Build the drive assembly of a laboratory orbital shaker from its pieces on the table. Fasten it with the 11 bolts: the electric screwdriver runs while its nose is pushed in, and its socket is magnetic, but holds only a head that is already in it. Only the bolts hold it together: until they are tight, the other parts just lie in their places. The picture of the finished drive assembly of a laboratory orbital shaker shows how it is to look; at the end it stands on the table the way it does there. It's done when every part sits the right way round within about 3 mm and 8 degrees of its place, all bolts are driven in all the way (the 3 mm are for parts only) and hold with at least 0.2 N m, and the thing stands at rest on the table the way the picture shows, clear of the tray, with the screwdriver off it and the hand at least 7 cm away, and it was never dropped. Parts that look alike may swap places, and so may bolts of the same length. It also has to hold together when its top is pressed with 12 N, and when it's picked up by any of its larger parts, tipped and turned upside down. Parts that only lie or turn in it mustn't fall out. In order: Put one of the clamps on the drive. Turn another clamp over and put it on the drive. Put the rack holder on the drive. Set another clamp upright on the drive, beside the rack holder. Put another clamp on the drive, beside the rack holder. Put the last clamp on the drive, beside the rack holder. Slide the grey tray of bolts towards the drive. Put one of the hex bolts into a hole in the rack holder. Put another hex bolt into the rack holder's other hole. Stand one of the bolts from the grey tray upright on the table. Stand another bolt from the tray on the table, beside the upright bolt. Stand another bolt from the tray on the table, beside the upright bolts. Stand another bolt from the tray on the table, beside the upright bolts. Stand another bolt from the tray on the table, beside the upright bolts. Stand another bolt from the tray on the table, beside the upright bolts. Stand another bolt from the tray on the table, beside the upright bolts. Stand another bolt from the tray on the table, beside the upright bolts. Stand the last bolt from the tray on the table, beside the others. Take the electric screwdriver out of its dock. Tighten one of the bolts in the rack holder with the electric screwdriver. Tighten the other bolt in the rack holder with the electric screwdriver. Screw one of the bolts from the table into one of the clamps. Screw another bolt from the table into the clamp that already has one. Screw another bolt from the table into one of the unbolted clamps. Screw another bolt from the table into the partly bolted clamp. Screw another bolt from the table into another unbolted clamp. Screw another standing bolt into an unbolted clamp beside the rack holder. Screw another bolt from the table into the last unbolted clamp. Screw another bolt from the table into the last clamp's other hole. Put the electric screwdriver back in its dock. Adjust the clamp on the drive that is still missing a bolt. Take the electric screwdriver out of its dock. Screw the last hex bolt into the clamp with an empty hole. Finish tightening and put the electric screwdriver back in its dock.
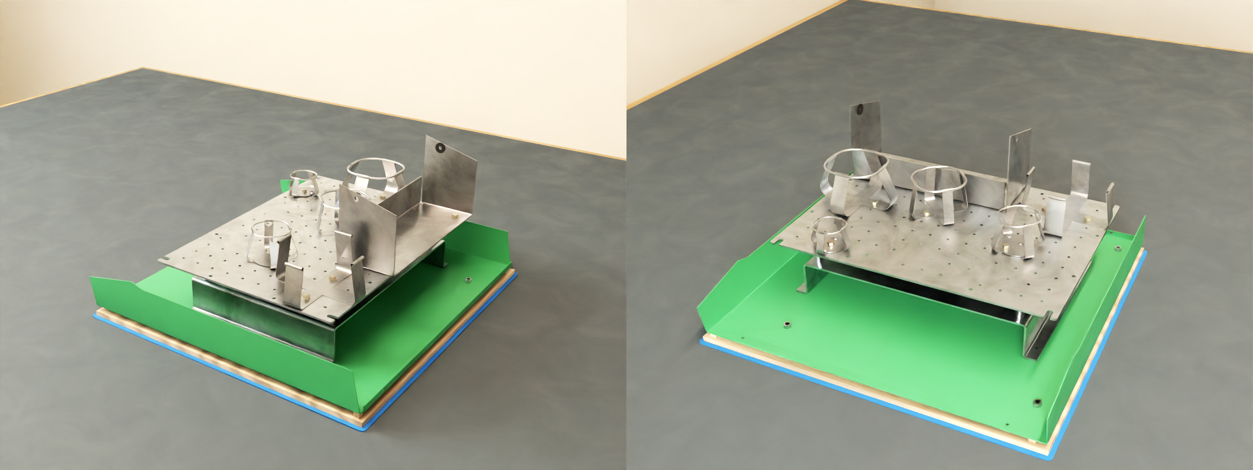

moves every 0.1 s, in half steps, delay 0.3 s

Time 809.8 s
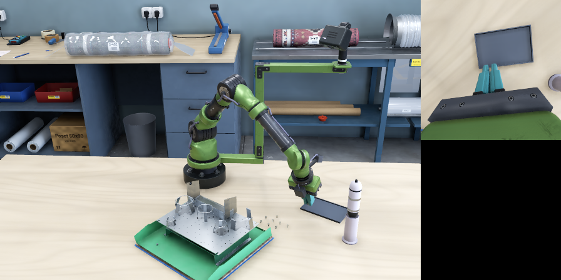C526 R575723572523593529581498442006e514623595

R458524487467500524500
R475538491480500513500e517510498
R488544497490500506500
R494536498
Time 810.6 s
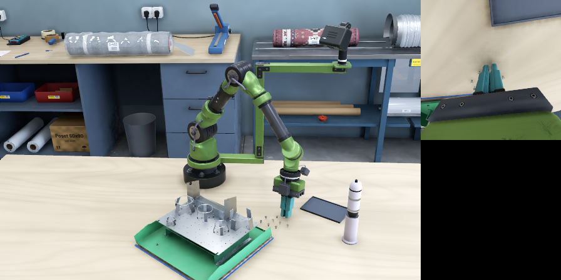C526 R556732565491598482582497443006e521618608

R500500500
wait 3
R500500500500500500515
R500500500500500500509
hold
hold
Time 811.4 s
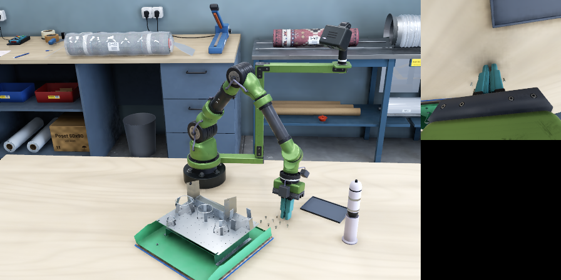C526 R556733565491598482582497443006e522618608

hold
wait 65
R500496500
R500482500
R502466499500502500505
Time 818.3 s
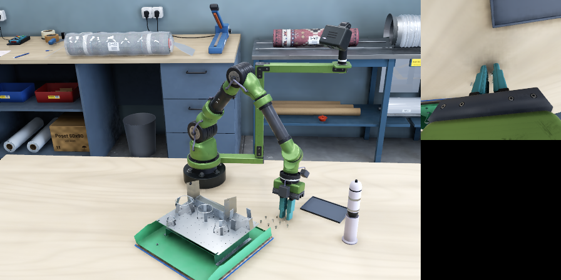C526 R556733565491598482582497443015e522618608

R508454494502508499500
R518448488505518497507
R535442478510534494500
R551438470513550489510
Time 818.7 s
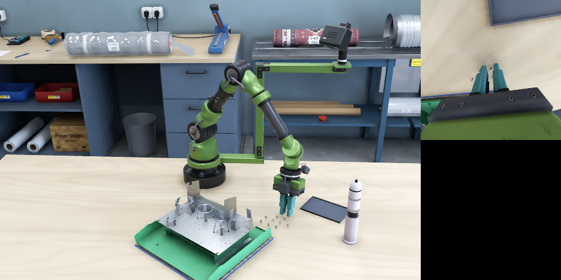C526 R557728565491598482581497442015e520617609

R557432466514562485500
R560430462513566483507
R564428461510566480500
R565430459508564479507
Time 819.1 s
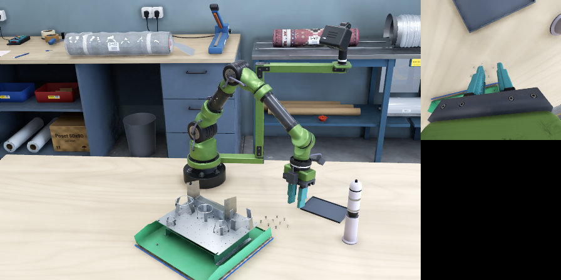C526 R565716560493599492561498421029e519617608

R565428457506564479500
R568428456504566478507
R566426454499566479500
R566426454496566478507
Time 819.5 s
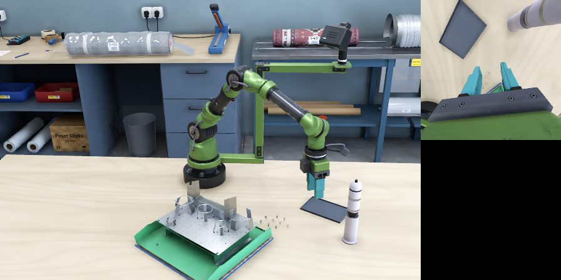C526 R579700551506600500516499401043e522620605

R564426453494564478500
R560430454493562480504
R551440458492554483500
R540460465492542490500
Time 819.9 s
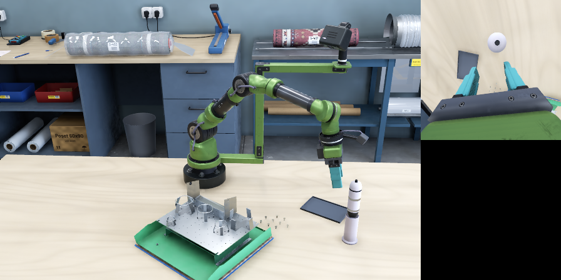C526 R593684542520598493467500406057e527625602

R530490475495526495500
R521510485498514499500
R508510492
R502504499500500500504
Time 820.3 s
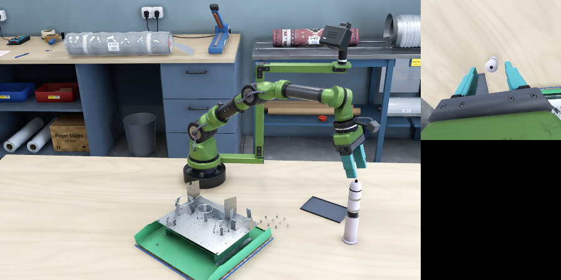C526 R603673534525595480436500423061e534633600

hold
hold
hold
R500500500500500500497
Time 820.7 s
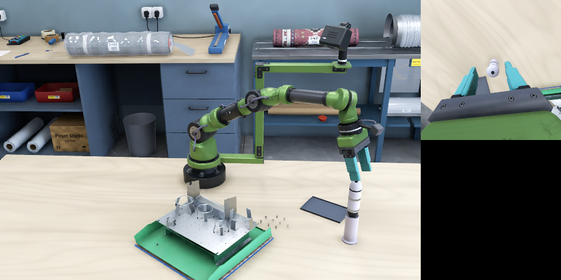C526 R605675532524595478433500426061e537638598

hold
hold
hold
hold
hold
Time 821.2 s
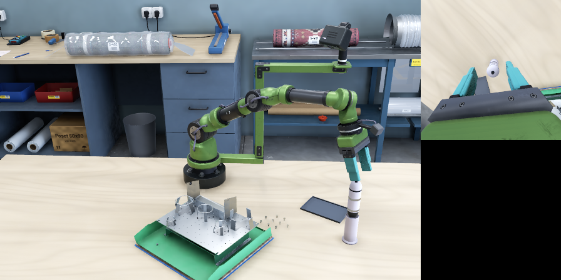C526 R605675532524595479433500426064e536638598

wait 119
R501514498
R499530498500500500497
R501548498500500500507
R500560500500500500490
R500568500500500500494
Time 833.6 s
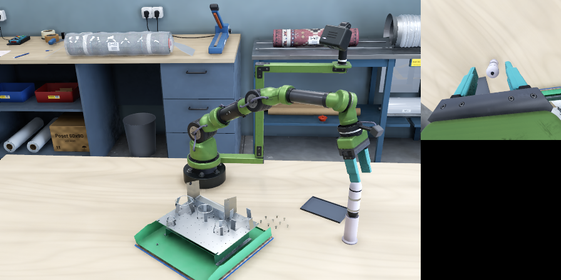C526 R605677532524595479433500426062e536637598

R500566500498500499491
R500556500
R500542500500500500500
R500524500
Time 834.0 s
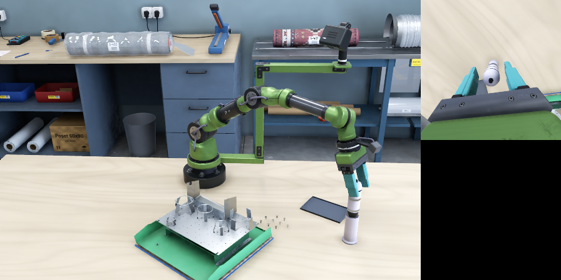C526 R605690532524595478433500426056e536635599

hold
hold
hold
R500500500
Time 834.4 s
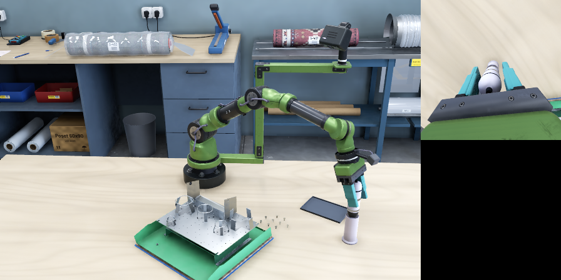C526 R605698532524595478433500426050e536636599

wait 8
R500500500500500500460
R500500500500500500460
R500500500500500500460
hold
R500500500500500500460
R500500500500500500490
R500500500500500500490
R500500500500500500490
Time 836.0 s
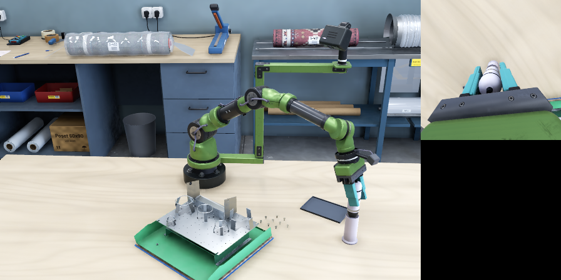C526 R605698532524595478433500426039e536636599

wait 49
R500496500
R500482500
R500462500
R500436500
R500416500
R498406501499500498500
R493408504
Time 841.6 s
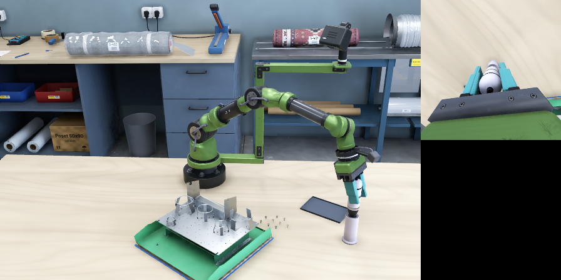C526 R605694532524595478433500426039e536635599

R482412506499500498500
R468416510499500498500
R450418516499498498500
R435426518
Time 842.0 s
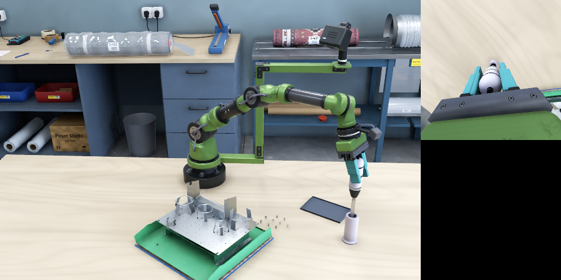C526 R604676532525594478433500426039e535635599

R420446522500498500500
R406470525501496502500
R400486525501494502500
R398496524
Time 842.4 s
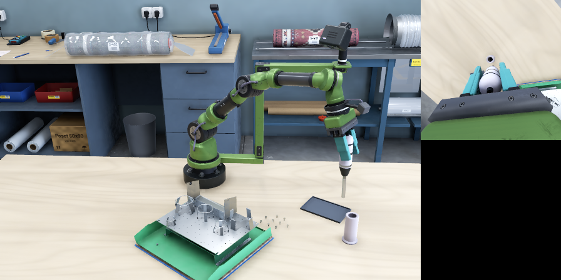C526 R594659535527594477434501425039e528625604

R396500524502496501500
R398500524502494501500
R398498524499494502500
R400498527499494502500
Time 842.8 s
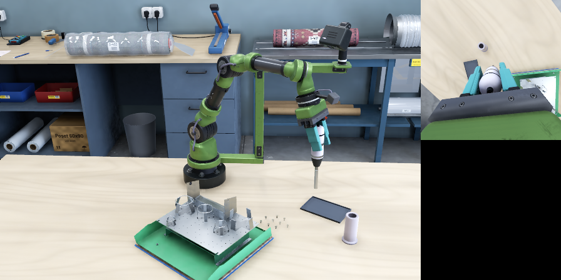C526 R574655540527594478436500423039e512611615

R399498529501494502500
R400498527501494502500
R399498523501492502500
R398500516501492502500
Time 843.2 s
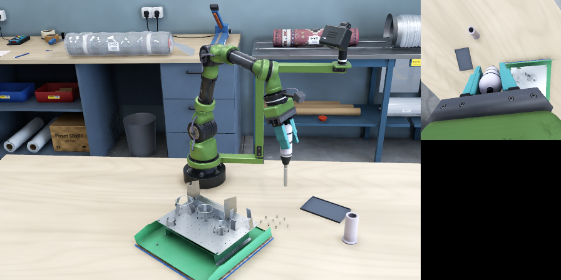C526 R552655546527594479439500421039e497605626

R400500504502492501500
R406508494502492501500
R423528494501492502500
R442552499499494502500
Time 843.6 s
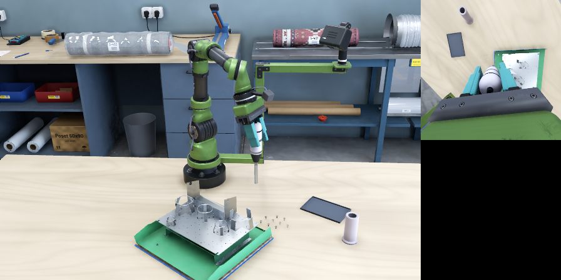C526 R530655551527594481444500417039e487603635

R464570505499496502500
R477576508
R490562508
R495540505500500500500
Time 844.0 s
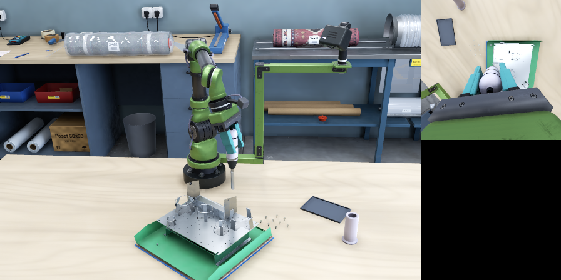C526 R513661550528594483448500414039e485603637

R498518501
hold
hold
hold
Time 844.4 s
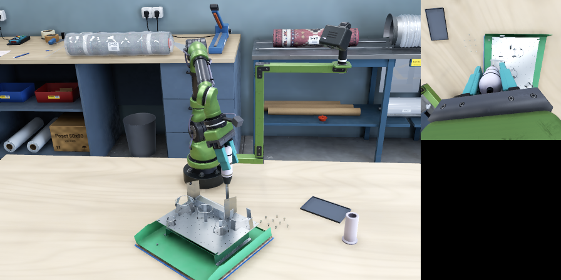C526 R510675552528595483449500414039e485603637

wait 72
R502500499
R506506493
R511510489501500498500
R509512490
R503510495
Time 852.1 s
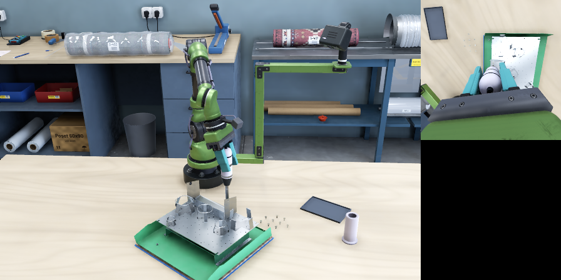C526 R510676552528595483449500414039e485603636

R501504498
hold
R500498500
hold
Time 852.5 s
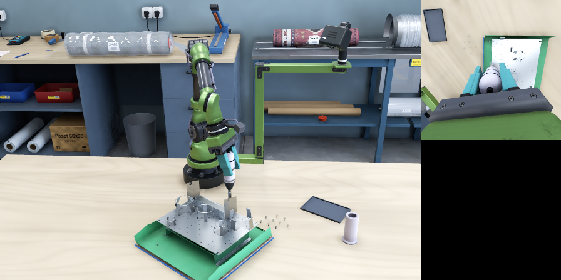C526 R512678550529594484449500414039e487603633

hold
hold
hold
R500498500
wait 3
R500500500
R500502500
R500504500
hold
R500500500
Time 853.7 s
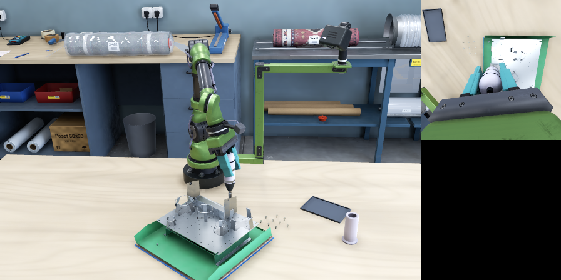C526 R512679550528594483449500414039e487603633

hold
hold
hold
hold
hold
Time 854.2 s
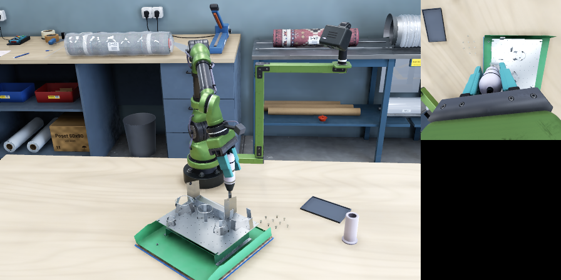C526 R512679550528594484449500414039e487603633

hold
R500502500
R499506502
R499510502
R499512502
R500512500
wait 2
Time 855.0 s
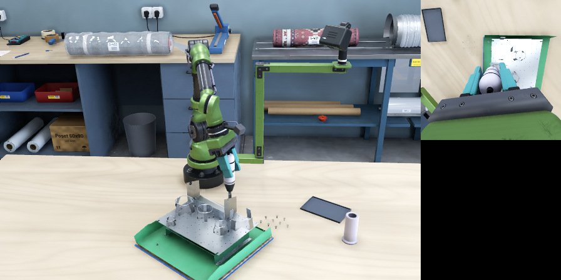C526 R512680550529594483449500414039e487603633

hold
hold
R500508500
hold
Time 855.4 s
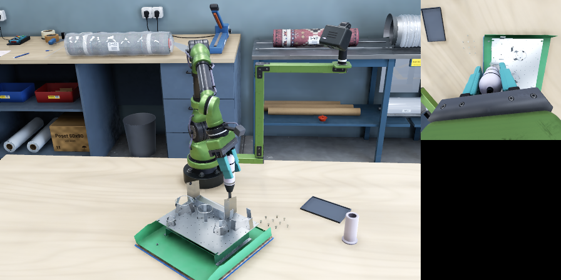C526 R512681550529594484449501414039e487603633

hold
hold
hold
hold
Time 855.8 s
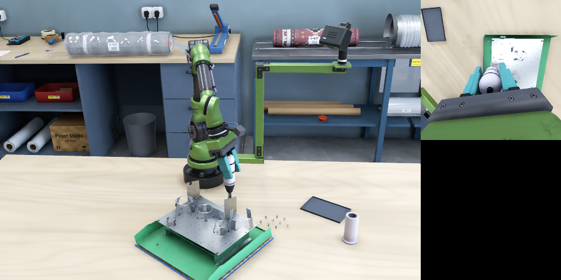C526 R512681550529594484449501414039e487603633

R500508500
hold
hold
hold
